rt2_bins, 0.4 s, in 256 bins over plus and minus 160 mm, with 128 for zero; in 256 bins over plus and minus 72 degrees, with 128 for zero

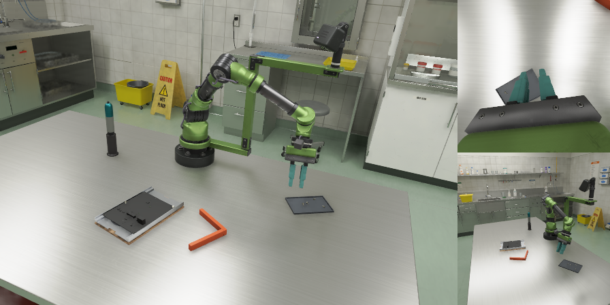R 181 468 112, 38 8 -92, 22 -97 0, 24. Camera 1200 601 703, -84 -31 -44, -38 92 7

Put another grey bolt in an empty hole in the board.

0 95 187 105 124 141 168 190
